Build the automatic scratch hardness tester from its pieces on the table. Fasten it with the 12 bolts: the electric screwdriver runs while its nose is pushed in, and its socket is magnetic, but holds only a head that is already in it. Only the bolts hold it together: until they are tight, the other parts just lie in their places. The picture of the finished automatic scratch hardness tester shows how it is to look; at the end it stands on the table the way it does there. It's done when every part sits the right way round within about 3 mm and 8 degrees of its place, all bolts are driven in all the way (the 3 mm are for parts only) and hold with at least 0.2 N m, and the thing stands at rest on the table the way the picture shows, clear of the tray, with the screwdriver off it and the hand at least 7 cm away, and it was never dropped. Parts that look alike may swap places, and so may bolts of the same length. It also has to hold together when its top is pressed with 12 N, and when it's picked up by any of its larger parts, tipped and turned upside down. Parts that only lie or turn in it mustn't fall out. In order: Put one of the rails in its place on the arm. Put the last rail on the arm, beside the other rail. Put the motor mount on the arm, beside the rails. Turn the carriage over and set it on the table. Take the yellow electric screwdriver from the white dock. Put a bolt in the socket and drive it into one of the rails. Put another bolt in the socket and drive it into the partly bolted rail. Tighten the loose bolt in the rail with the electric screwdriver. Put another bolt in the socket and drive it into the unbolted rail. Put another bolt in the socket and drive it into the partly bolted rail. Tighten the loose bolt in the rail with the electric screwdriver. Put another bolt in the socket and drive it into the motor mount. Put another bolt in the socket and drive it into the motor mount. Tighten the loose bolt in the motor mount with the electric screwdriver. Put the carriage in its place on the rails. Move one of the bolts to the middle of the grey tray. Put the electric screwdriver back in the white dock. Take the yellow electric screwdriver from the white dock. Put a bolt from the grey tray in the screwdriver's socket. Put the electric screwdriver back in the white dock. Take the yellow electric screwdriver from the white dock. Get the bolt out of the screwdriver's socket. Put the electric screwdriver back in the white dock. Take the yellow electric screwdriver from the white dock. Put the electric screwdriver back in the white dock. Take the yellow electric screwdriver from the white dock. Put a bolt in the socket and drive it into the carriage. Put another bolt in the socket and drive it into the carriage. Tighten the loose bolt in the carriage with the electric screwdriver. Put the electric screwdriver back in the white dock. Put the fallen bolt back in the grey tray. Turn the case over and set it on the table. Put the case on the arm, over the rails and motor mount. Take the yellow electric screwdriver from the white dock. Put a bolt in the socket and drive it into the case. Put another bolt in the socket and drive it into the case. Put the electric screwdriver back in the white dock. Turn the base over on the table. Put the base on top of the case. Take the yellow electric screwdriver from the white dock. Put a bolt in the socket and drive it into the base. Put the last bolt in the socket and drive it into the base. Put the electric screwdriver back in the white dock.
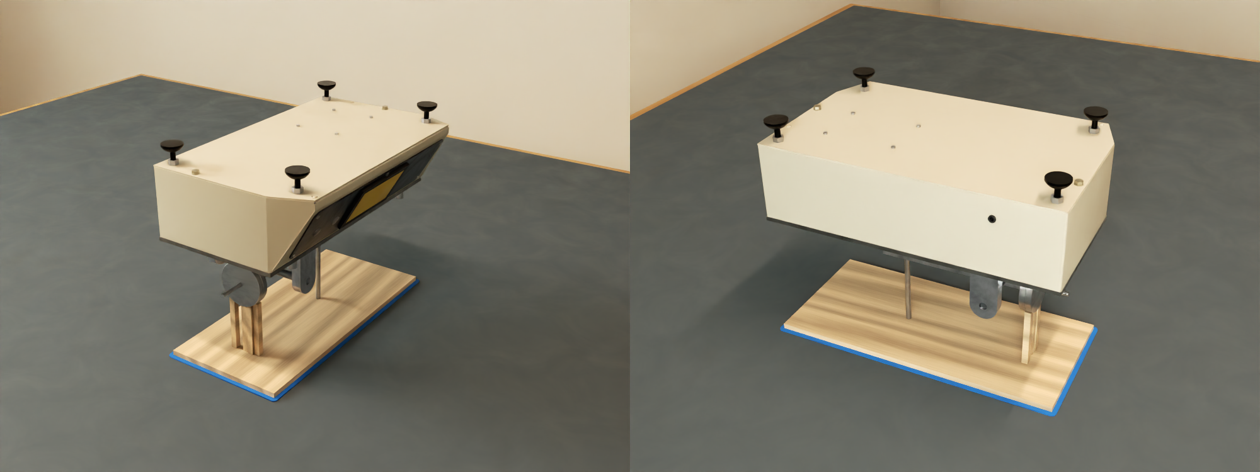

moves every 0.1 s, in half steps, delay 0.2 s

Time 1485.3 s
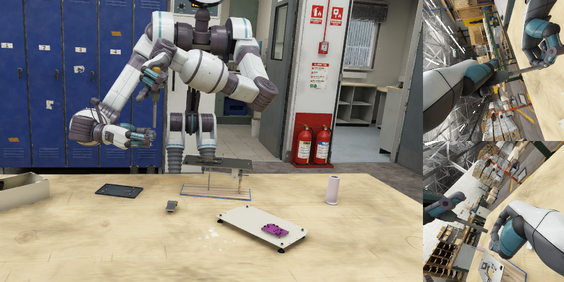C514 R455567552594501535534514407000t524549633i528565635m509555585e380580670 L466528541562541434571505570000t585382598i531459587m508456569e550538638

R500494502
R500494502
R500494500
R500496498m500500501
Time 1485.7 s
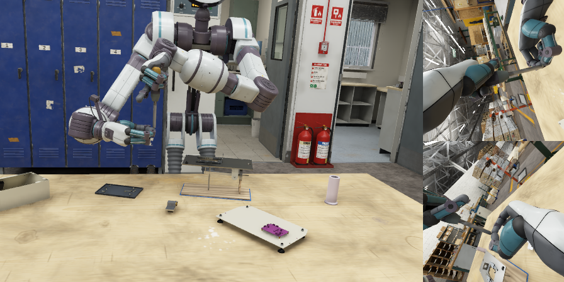C514 R455565552594502535534514407000t524549633i528565635m509555585e379580670 L466528541562541434571505570000t585382598i531459587m508456569e550538638

hold
R500500502
hold
R499498504
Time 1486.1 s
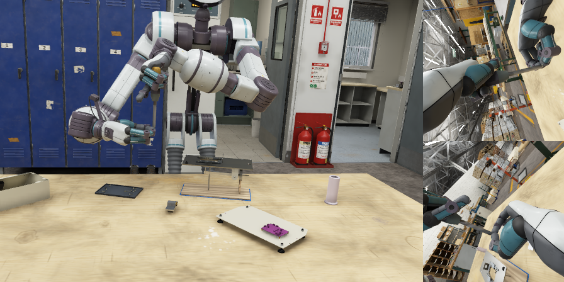C514 R455565552594501535534514407000t524549633i528565635m509555586e379579670 L466528541562541434571505570000t585382598i531459587m508456569e550538638

R502498502
R504498501
R504498499
R505498497
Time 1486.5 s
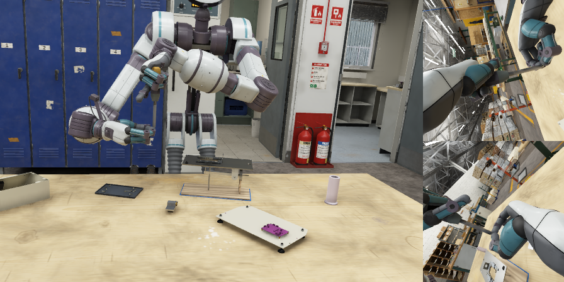C514 R454565553594501535534514407000t524550633i528565635m509555586e379580670 L466528541562542434571505570000t585382598i531459587m508456569e550538638

R503498496 L500500500
R498498498
hold
hold
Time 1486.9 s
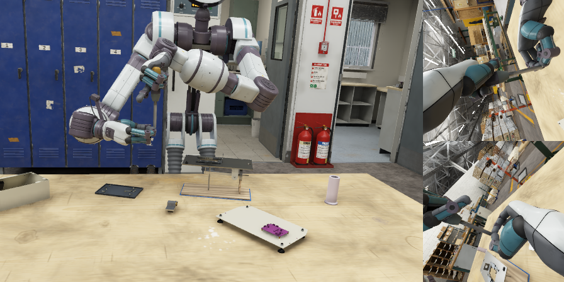C514 R455564552594501535534514407000t524550633i528565635m509555586e379580669 L466528541562541434571505570000t585382598i531459587m508456569e550538638

R498500502
R497500504
hold
R500498500
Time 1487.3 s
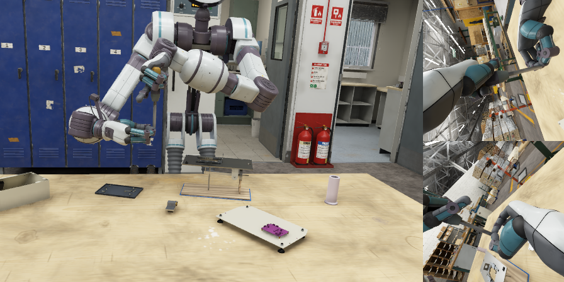C514 R455564552594501535534514407000t524549633i528565635m509555586e379579669 L466528541562541434571505570000t585382598i531459587m508456569e550538638

hold
R502500500
hold
hold
hold
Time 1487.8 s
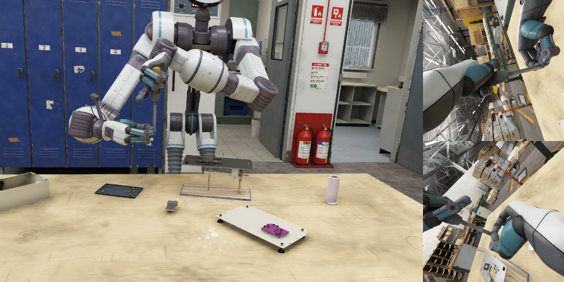C514 R455564552594501535534514407000t524549633i528565635m509555586e379579669 L466528541562541434571505570000t585382598i531459587m508456569e550538638

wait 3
Rt502503499
hold
R500496500
R500492500
R500488502
R500488502
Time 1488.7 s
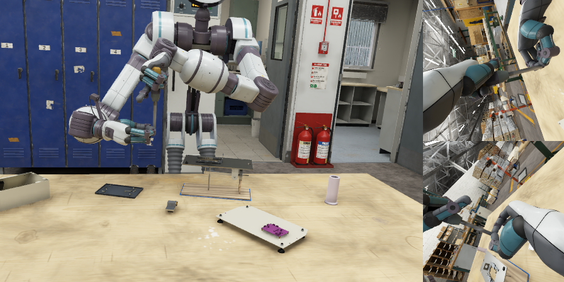C514 R455564552594501535534514407000t524550633i528565635m509555586e379579669 L466528541562541434571505570000t585382598i531459587m508456569e550538638

hold
hold
R500494500
hold
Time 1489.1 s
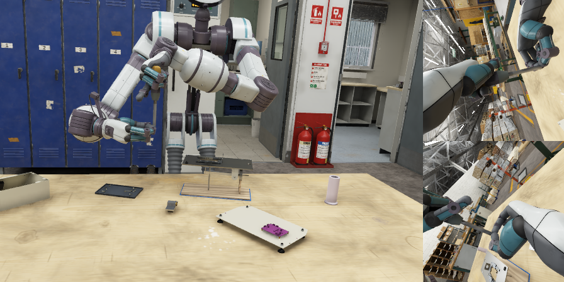C514 R455563552594501535534514407000t524550633i528565635m509555586e379579669 L466528541562542434571505570000t585382598i531459587m507456569e550538638

R500494500
hold
R500494500
hold
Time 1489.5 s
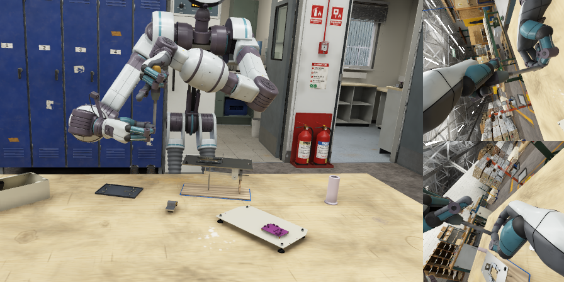C514 R455563552594501535534514407000t524550633i528566635m509555586e379579669 L466528541562542434571505570000t585382598i531459587m507456569e550538638

hold
R500494502
hold
hold
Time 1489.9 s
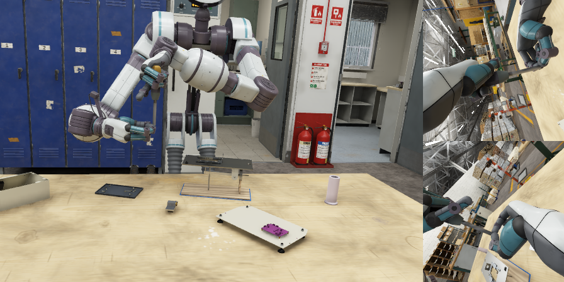C514 R455562552594501535534514407000t524550633i528566636m509555586e379579669 L466527541562542434571505570000t585382598i531459587m507456569e550538638

hold
hold
hold
hold
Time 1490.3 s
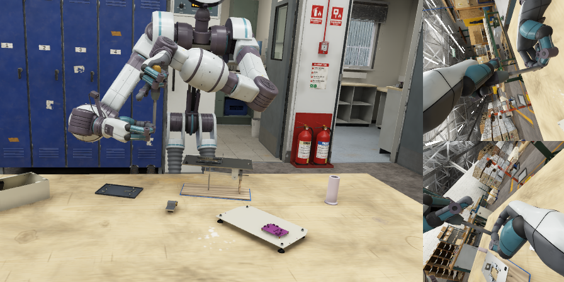C514 R454562552594501535534514407000t524550633i528566636m509555586e378579670 L466527541562543434571505570000t585382598i531459587m507456569e550538638

hold
hold
Re528514501
hold
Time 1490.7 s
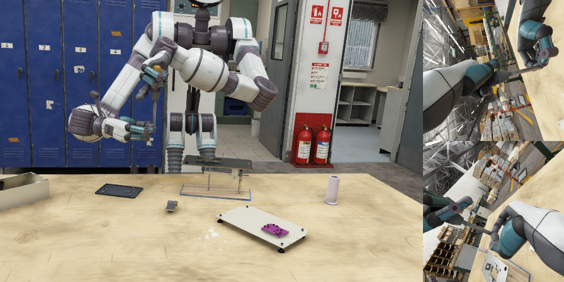C514 R454562552594501535534514407000t524550633i528566636m509555586e378579669 L466527541562543434571505570000t585382598i531459587m507456569e550538638

hold
R502496500500500502500
R500496500
Rm500500499
